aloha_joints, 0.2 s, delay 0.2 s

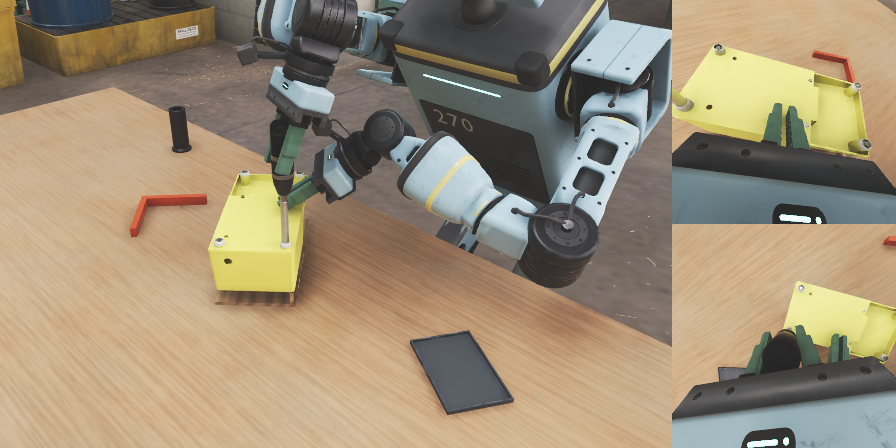R joints 139 3 -84 67 -98 100 -99, 615 1 258, 34 -11 -93, -33 -95 -1, 32. L joints 98 18 -71 114 -147 68 45, 530 -88 126, 58 -58 -57, -71 -71 0, 8. Torso joints 310. Base. Camera 1160 668 656, -61 -61 -51, -71 70 0
[1.709, 0.310, -1.231, 1.997, -2.559, 1.195, 0.786, 0.07, 2.432, 0.049, -1.461, 1.167, -1.718, 1.744, -1.722, 0.29, 0.310, 0.000, 0.000, 0.000]

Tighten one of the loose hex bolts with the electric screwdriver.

[1.705, 0.307, -1.240, 1.983, -2.552, 1.198, 0.783, 0.08, 2.457, 0.030, -1.448, 1.119, -1.701, 1.766, -1.753, 0.00, 0.310, 0.000, 0.000, 0.000]
